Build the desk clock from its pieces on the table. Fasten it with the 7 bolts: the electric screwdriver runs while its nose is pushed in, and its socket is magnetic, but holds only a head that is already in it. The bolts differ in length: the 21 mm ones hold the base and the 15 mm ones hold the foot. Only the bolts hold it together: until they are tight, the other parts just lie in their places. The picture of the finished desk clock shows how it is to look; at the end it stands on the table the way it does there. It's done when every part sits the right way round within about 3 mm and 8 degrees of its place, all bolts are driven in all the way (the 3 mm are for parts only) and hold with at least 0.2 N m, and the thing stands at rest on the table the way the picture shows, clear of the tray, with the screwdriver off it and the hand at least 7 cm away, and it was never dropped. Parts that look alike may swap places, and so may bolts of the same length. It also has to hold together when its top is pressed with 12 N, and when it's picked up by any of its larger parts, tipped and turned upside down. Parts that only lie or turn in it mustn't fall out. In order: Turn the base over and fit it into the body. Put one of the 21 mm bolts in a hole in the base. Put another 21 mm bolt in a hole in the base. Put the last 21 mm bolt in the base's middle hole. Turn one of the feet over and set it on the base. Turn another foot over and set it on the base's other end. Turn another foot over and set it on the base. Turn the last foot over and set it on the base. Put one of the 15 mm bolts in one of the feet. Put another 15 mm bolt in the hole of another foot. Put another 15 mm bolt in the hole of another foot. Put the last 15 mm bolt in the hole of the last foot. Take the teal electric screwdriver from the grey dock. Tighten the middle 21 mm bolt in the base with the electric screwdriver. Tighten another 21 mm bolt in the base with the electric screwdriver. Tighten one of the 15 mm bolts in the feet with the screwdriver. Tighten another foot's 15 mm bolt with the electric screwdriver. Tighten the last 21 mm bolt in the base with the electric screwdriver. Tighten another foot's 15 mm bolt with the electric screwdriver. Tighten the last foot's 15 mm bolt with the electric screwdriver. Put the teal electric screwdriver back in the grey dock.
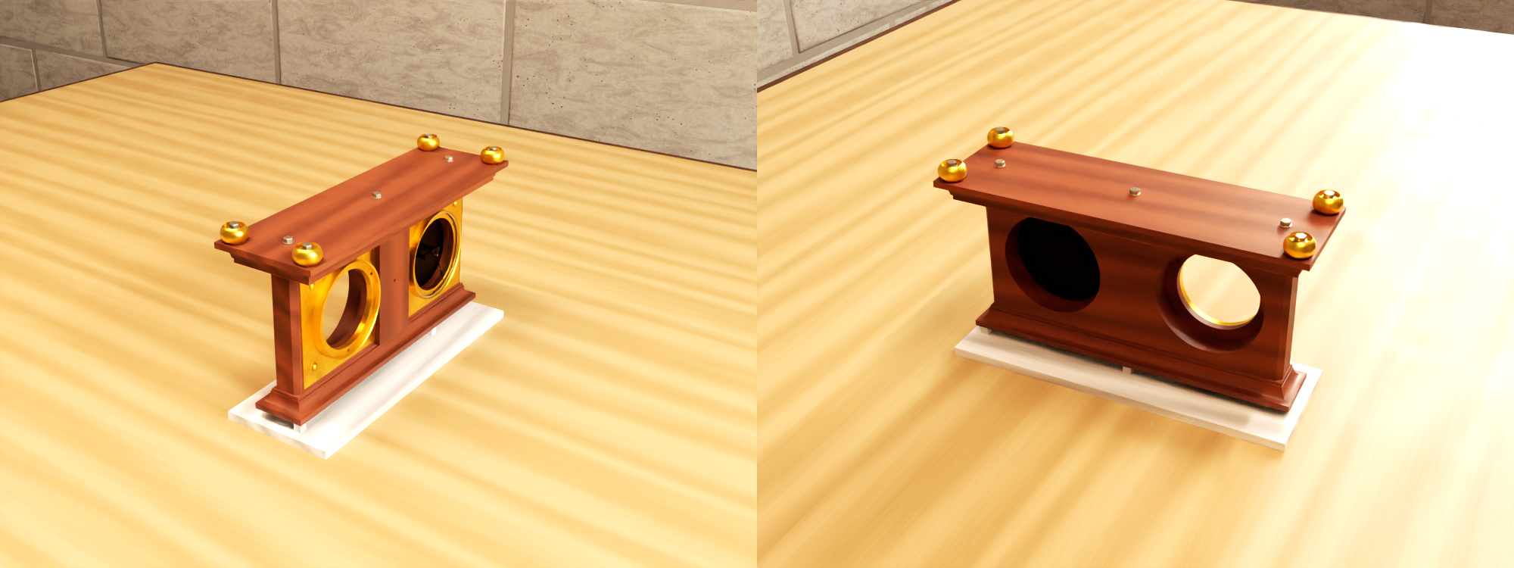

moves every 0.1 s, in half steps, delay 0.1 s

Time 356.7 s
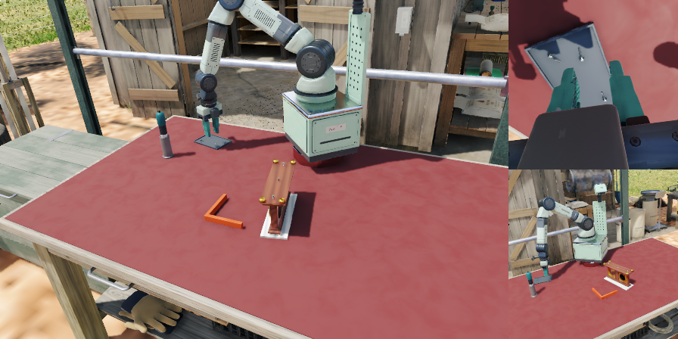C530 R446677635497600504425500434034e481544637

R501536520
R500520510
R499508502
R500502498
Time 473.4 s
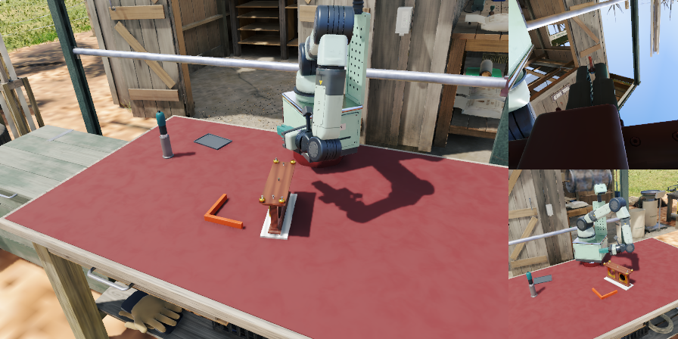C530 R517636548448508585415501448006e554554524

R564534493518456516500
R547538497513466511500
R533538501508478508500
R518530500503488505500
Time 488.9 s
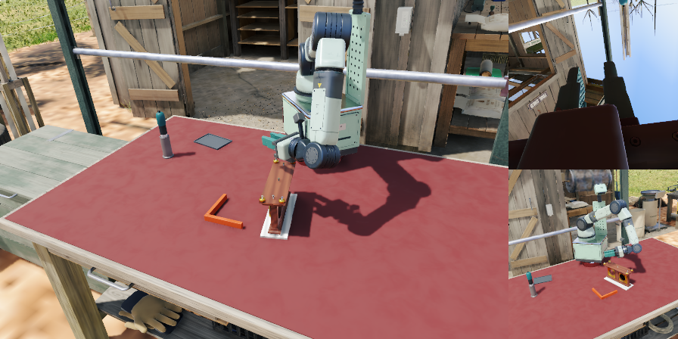C530 R501634529444515582418502443023e549557523

R404502512470540486500
R406500518470540486504
R405500524469540489500
R404500531468540493503
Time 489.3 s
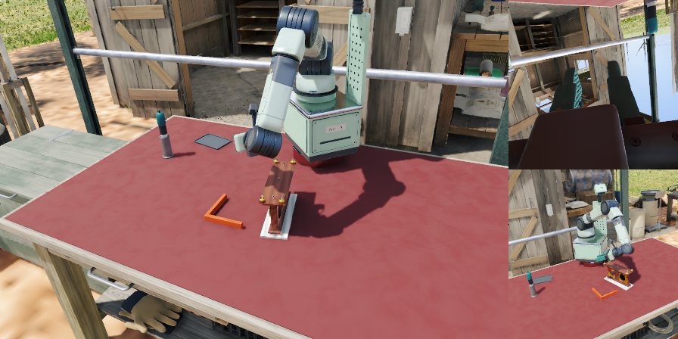C530 R480634532473539588405501470030e528553528

R403500535468540495500e417492542
R405500541469538497504
R404500547467538499500
R404500555467540501504
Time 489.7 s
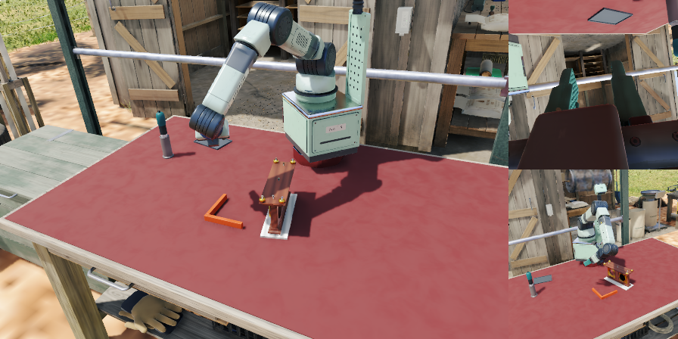C530 R460634540500559581400501499037e510551537

R405500561468540503500
R407500567467540508503
R409500575467540510500
R410500581468540512504
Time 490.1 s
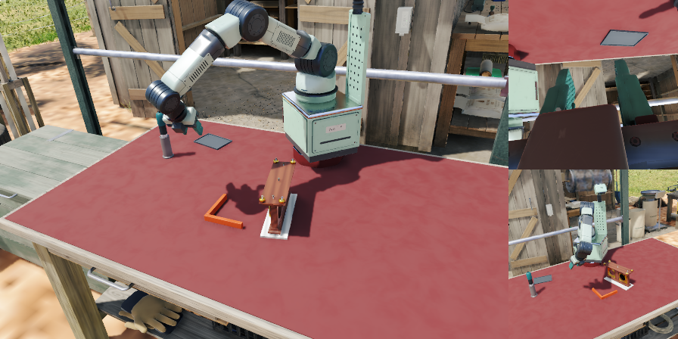C530 R440634553518577561404501528044e493550551

R413500586470540513500
R415500594471540515503
R422502596472540519500
R427502601474540520504
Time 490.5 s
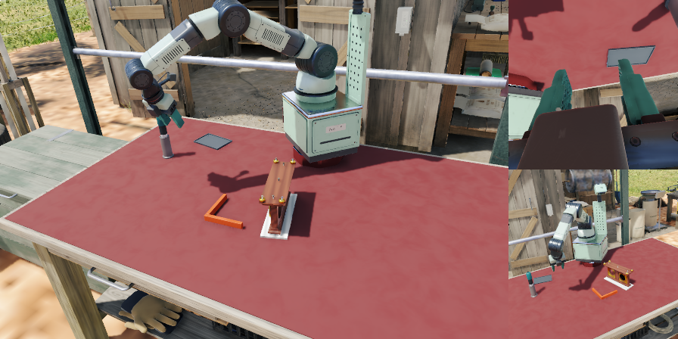C530 R422634572525590536416501555051e481549569

R430500607476540522500
R434500612477538524503
R439500617477538526500
R449502617481538525503
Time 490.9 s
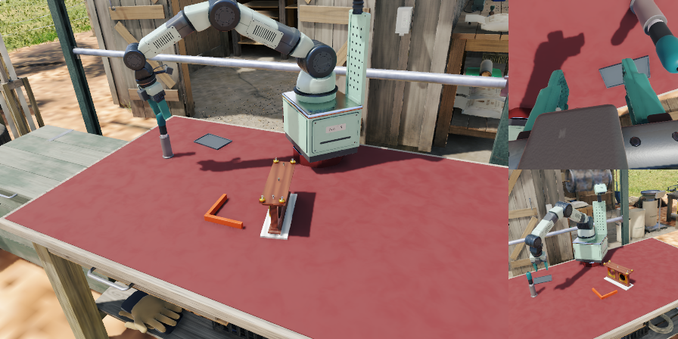C530 R407634595516598513436501577058e475548588

R460500608485534524500
R472500583490526519500
R481498560493518514500
R489500533496510509500
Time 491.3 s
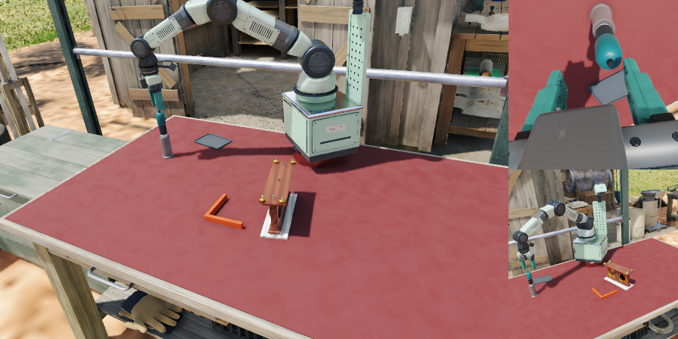C530 R400634616503600501455501589061e473546603

R495500514
R499500502500500500504
hold
hold
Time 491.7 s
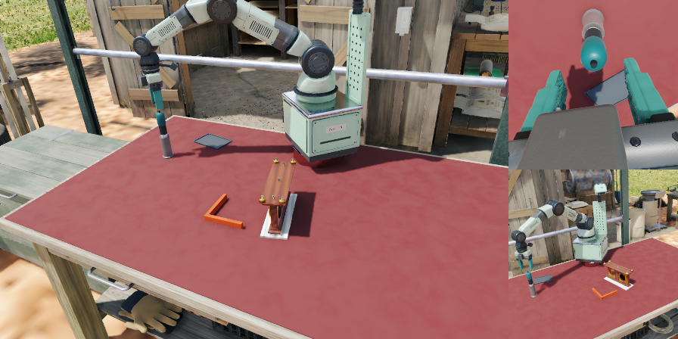C530 R399634619500600500457501590065e474546606

R502502500500500500497
hold
hold
hold
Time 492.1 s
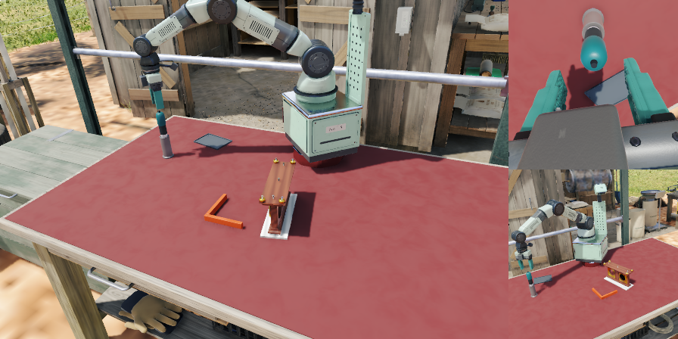C530 R399634619500600500457501590062e474546606

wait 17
R500502500500500500503
R500510500
R500522500500500500493e494510491
R500540500
R500554500500500500487
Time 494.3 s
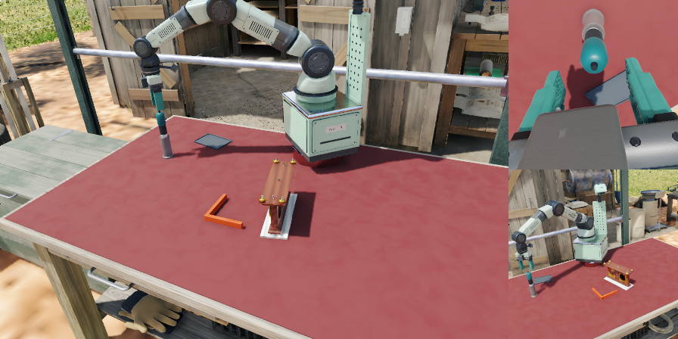C530 R399636619500600499457501590064e473547606

R500564500
R500568500
R502562501
R500548502
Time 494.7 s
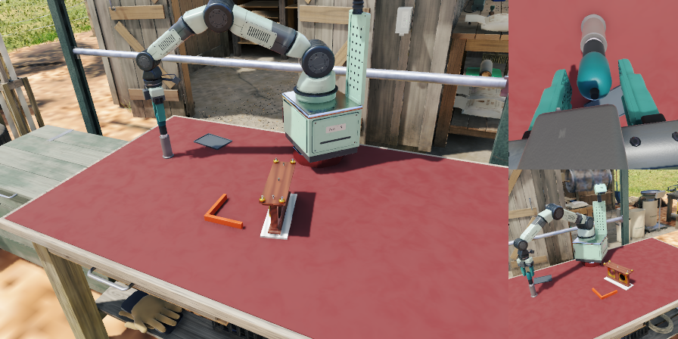C530 R399649619501600499457501590051e470553605

R500534500
R498520500500500500503
hold
R500500500
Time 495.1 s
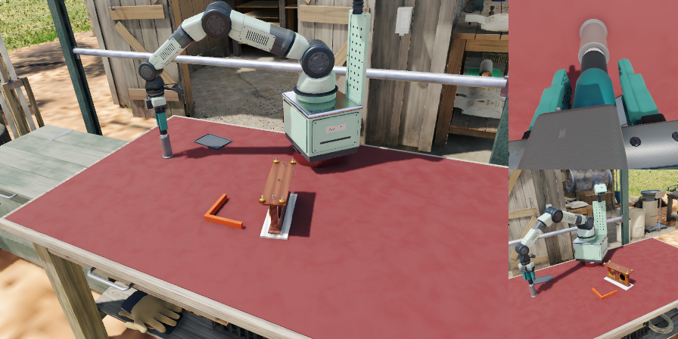C530 R399657619501600499457501590052e468557606

R500498500500500500496
R500500500
hold
hold
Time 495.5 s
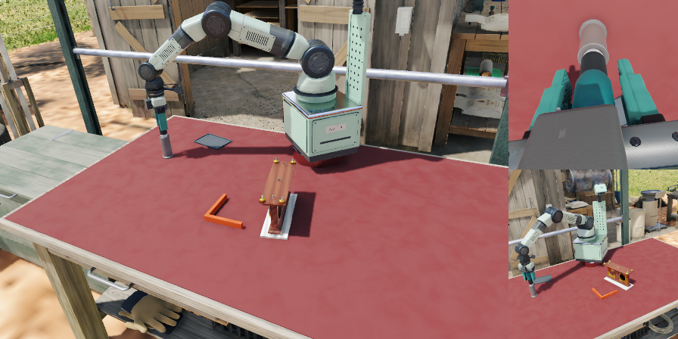C530 R399657619501600499457501590050e467557606

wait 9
R500500500500500500460
R500500500500500500460
R500500500500500500460
R500500500500500500460
R500500500500500500490
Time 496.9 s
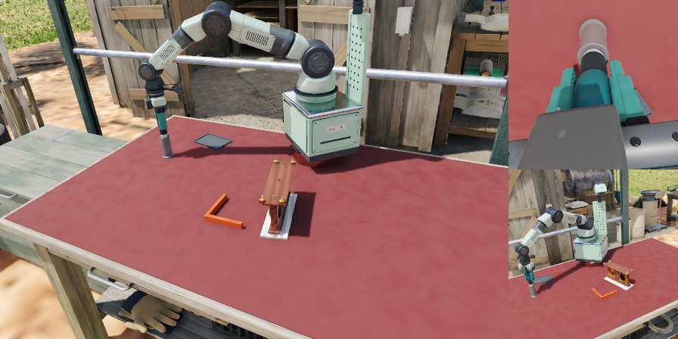C530 R399657619501600499457501590034e467557606

R500500500500500500490
R500500500500500500490
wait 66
R500496500
R500488500
R502472500
R500454500
R500438500
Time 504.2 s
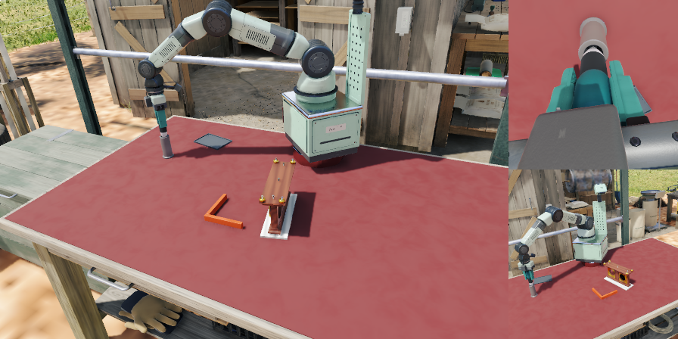C530 R399654619501600499457501590034e468555606

R498426499
R499420496
R501418494
R503418485500498500500
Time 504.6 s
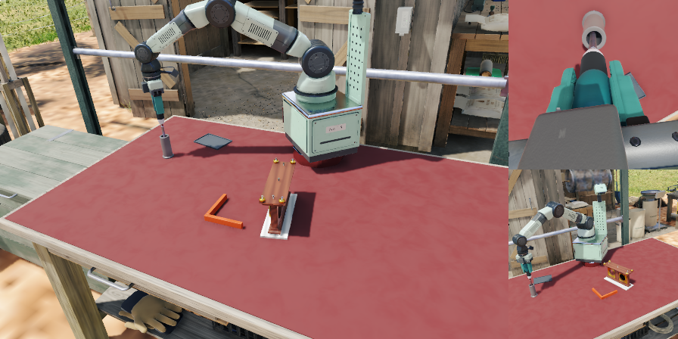C530 R399638618501600499457501590034e472548606

R505420468500496500500
R508430447500494500500
R515442423500492500500
R523464404500490500500
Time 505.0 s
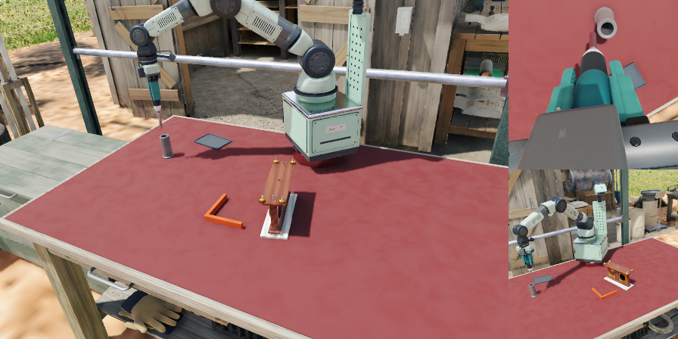C530 R400623610500600500454500589034e477541602

R530478390500488500500
R537490385500486500500
R542496381500484500500
R547498386500486500500
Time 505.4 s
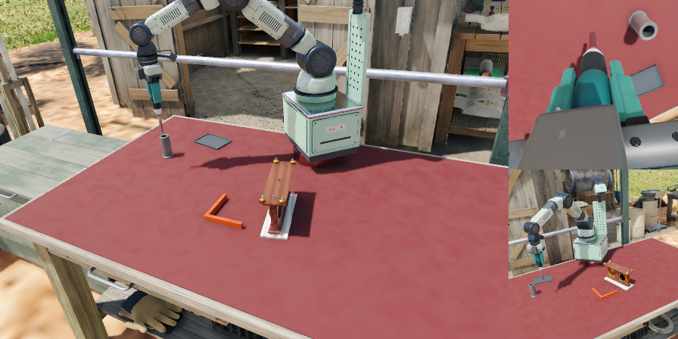C530 R407619587500600500446500584034e483535593

R553500391500486498500
R556498390500486498500e538482450
R560498396500486500500
R564498397500486500500
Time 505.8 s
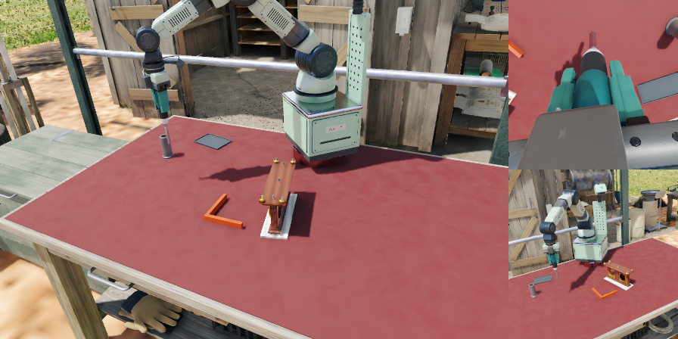C530 R418619563501600500438501578034e491530583

R566500406500486500500
R573498407500486500500
R575498415500486500500
R578498420500486498500
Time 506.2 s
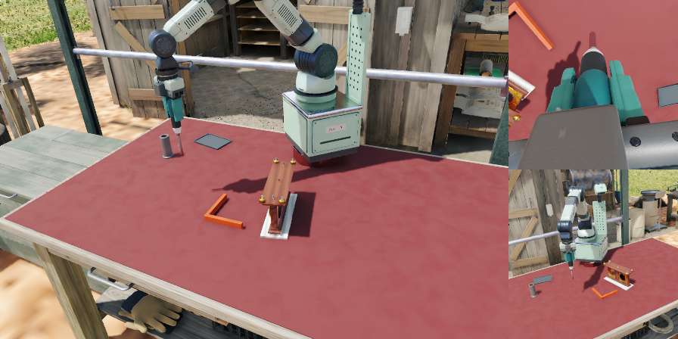C530 R433619543500600500430500571034e499526575

R585498423500486498500
R586498429500486500500
R588498430500486500500
R590498436498486500500
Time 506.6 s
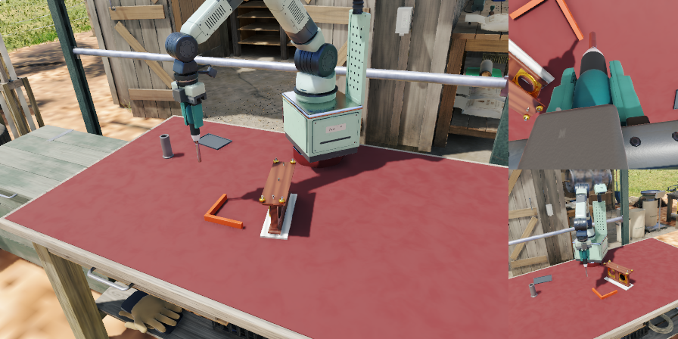C530 R450619528500600500423500564034e508523570

R593498441500486500500
R594498445500486500500
R595498451500484498500
R595498457500486498500
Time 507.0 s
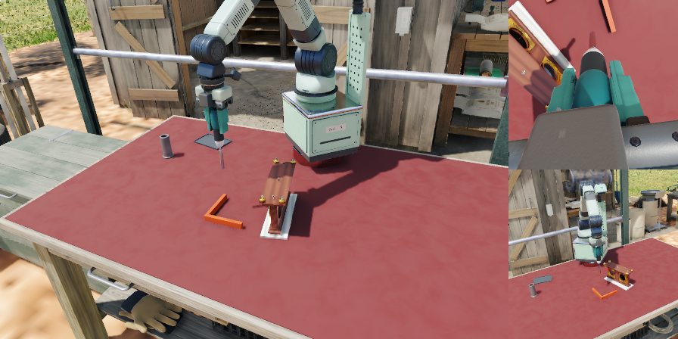C530 R470619515500600500417500556034e517520567

R600500460500486500500
R597500467500486500500
R596498473500486500500
R595496478500486500500
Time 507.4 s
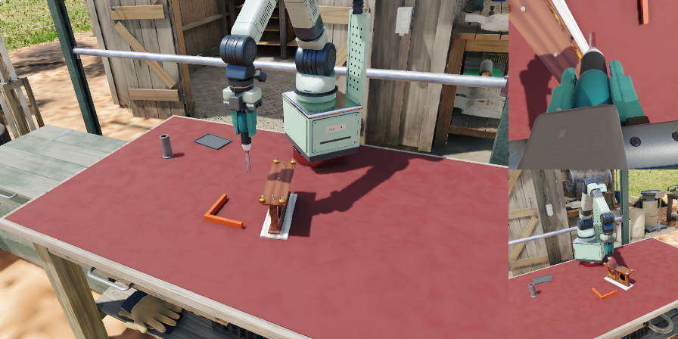C530 R490619508500600500411500546034e526517566

R585496484500488500500
R568498490500490498500
R548498493500492498500
R526498498
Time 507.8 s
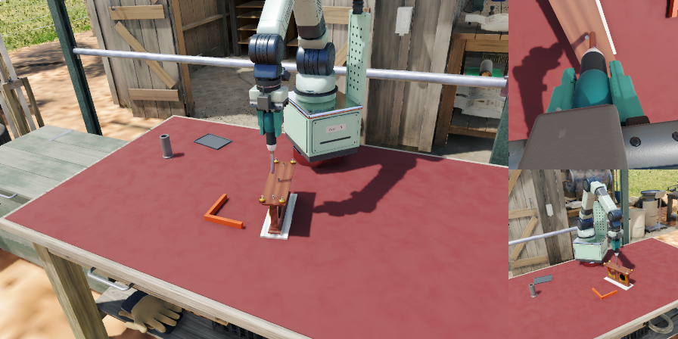C530 R507619504500600500408500539034e532515567

R512498499
hold
hold
hold
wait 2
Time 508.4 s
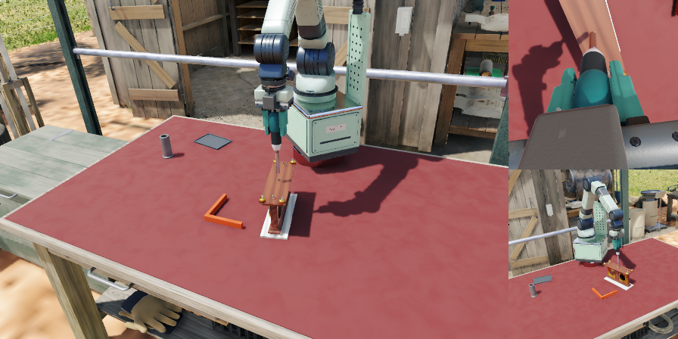C530 R509619504501600500408501538034e534514567

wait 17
R500500500
R502504501
R503510503
R503516505
R502518508
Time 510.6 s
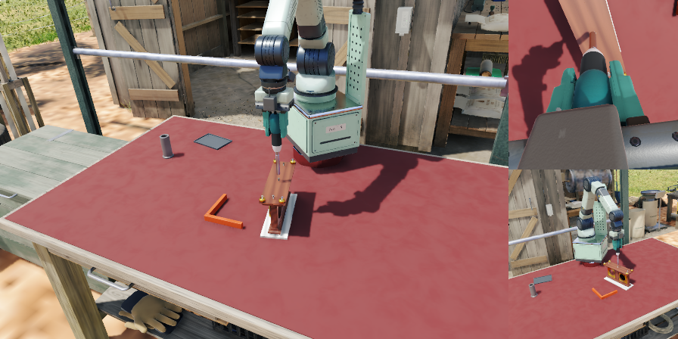C530 R510621505501600500407501538034e534514567

R501514506
R501510504
hold
hold
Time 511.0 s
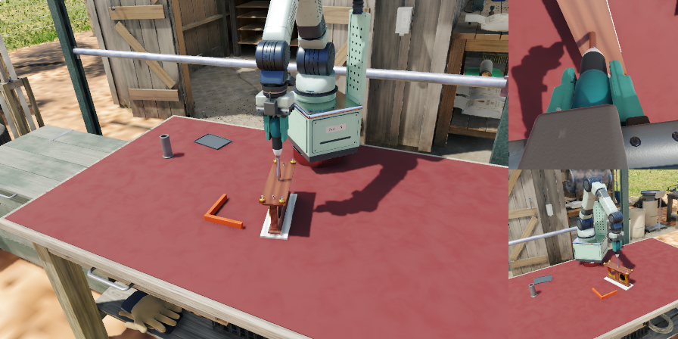C530 R510624506501600500408501538034e533515566

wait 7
R500500500
R498504500
R498506500
R498506500
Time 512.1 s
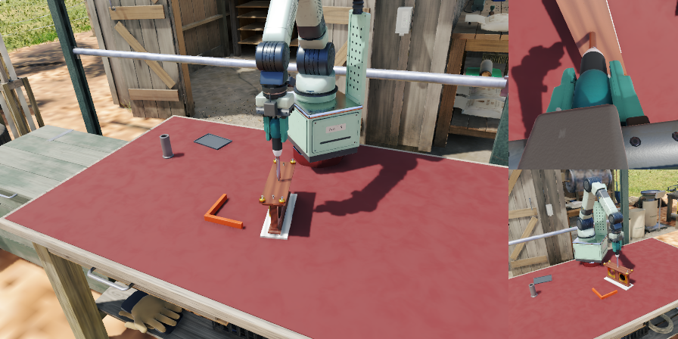C530 R510624506501600500408501538034e533515566

R500506500
R500506500
hold
R500506500
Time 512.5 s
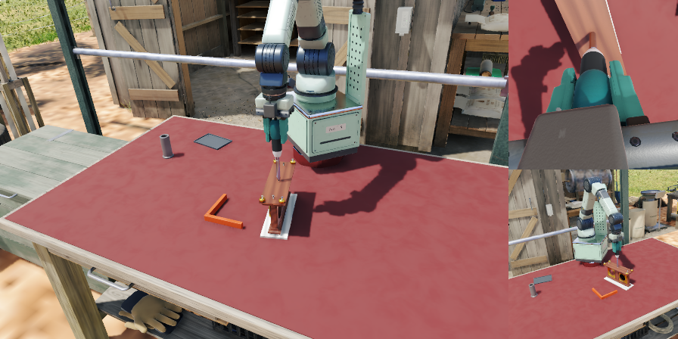C530 R510625506501600500408501538034e533515565

R500506500
R500508500
hold
hold
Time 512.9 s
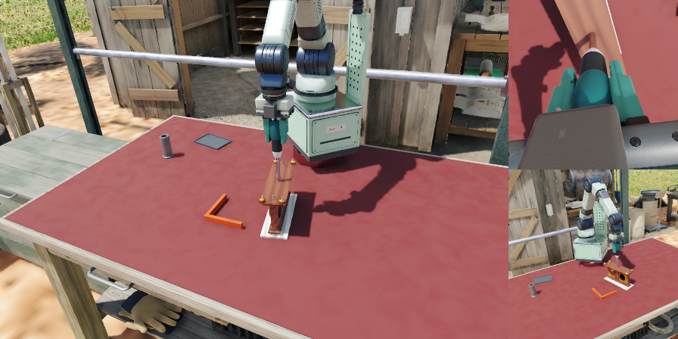C530 R510626506501600500408501538034e532516565

R500508500
hold
hold
hold
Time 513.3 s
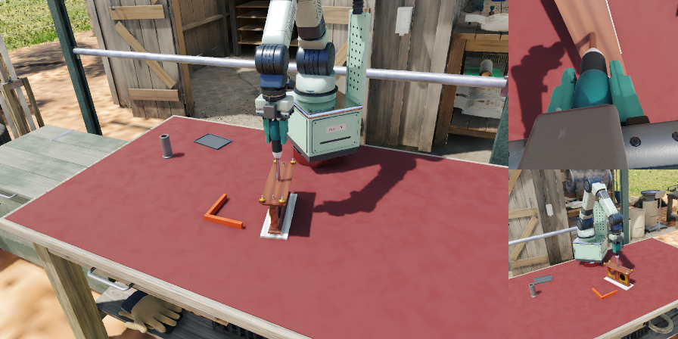C530 R510626506501600500408501538034e532516565

R500508500
hold
hold
R500508500
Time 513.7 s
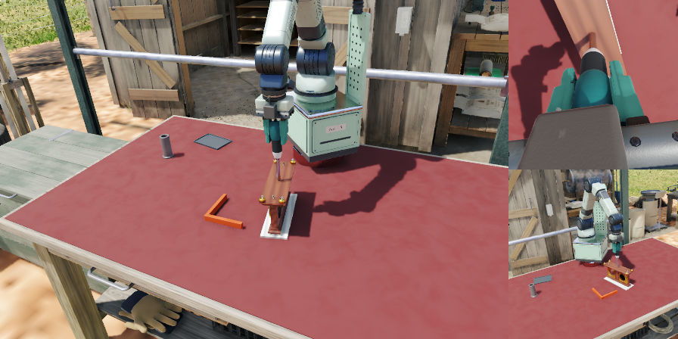C530 R510626506501600500408501538034e532516564

hold
hold
R500508500
hold
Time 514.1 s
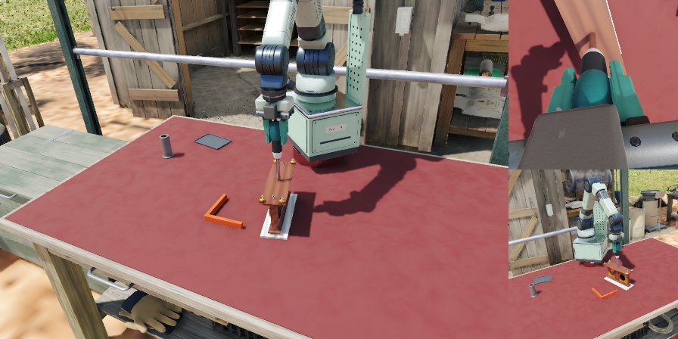C530 R510626506501600500408501538034e532516564

hold
R500508500
hold
hold
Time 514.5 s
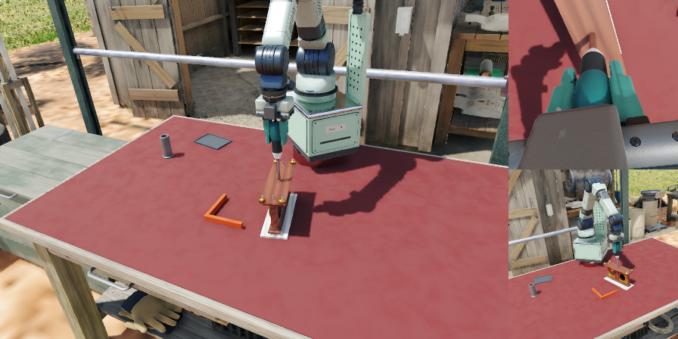C530 R510626506501600500408501538034e532516564

R500508502
hold
R500508500
hold
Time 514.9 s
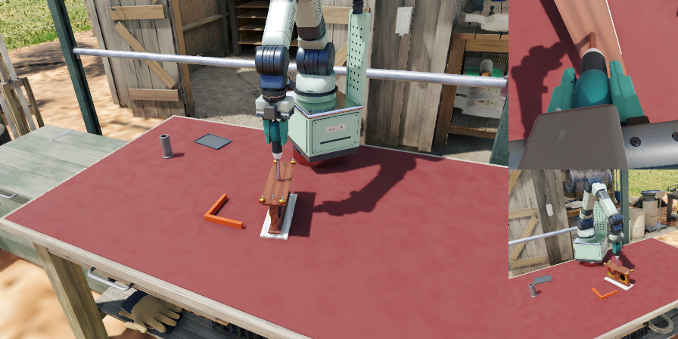C530 R510626506501600500408501538034e532516564

R500508500
hold
hold
R500508500
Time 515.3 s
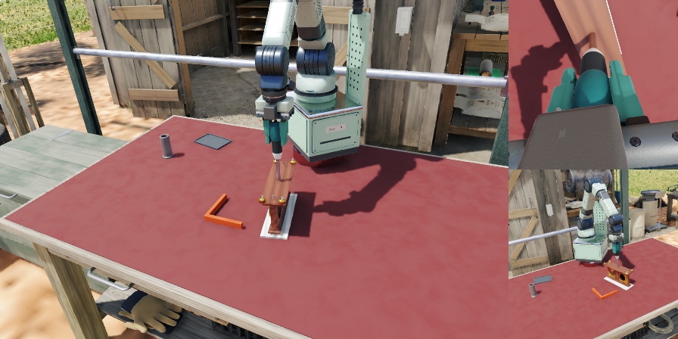C530 R510627506501600500407501538034e532516564

hold
R500508500
hold
R500508500
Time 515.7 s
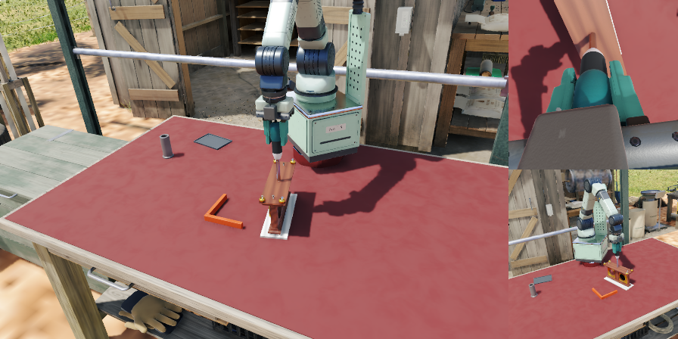C530 R510627506501600500407501538034e532516564

hold
R500510500
hold
hold
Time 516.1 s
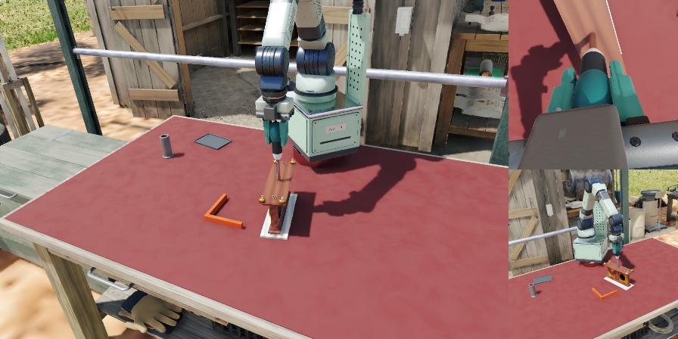C530 R510627506501600500407501538034e532516564

hold
hold
hold
hold
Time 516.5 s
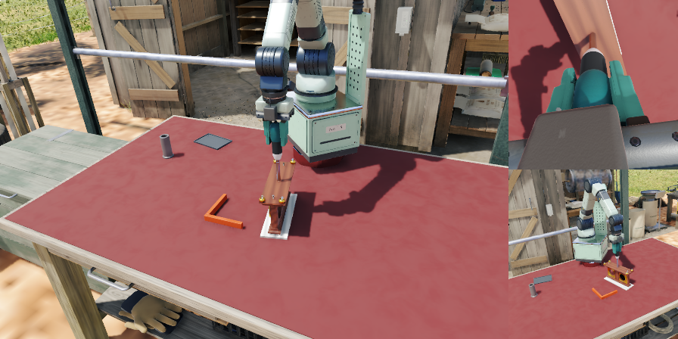C530 R510627506501600500407501538034e532516564

hold
R500508500
hold
hold
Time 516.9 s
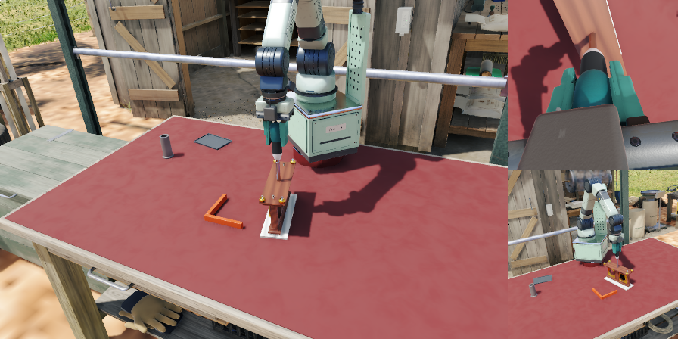C530 R510627506501600500408501538034e532516564

R500508500
hold
hold
R500508500
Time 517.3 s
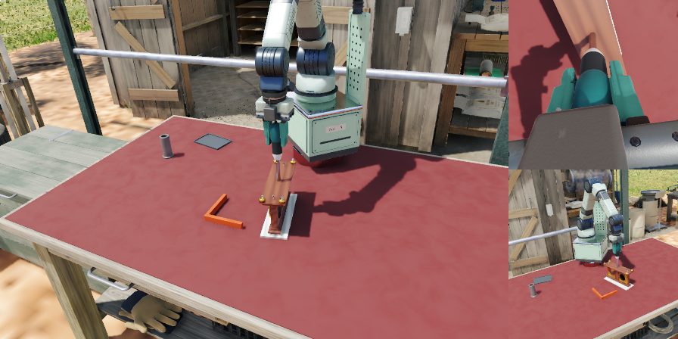C530 R510627506501600500407501538034e532516564

hold
R500508500
R500508500
hold
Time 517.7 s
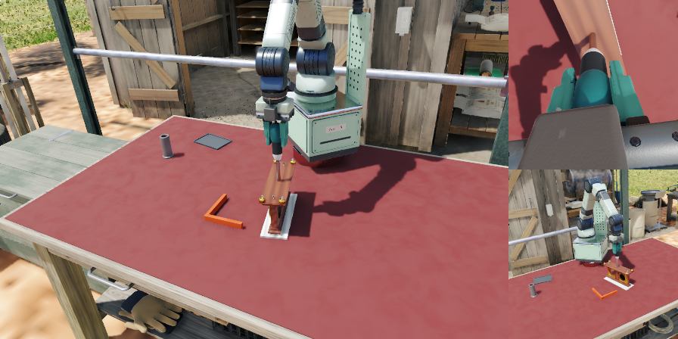C530 R510628506501600500407501538034e532516564

hold
hold
hold
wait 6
Re462504511
